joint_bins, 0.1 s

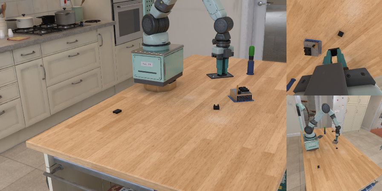R joints 20 34 9 115 -10 31 29, 423 -126 179, 0 0 -100, -55 -84 0, 20. Camera 955 -1664 642, -51 79 -34, 85 53 -4

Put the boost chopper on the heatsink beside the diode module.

116 132 125 125 132 127 143 44
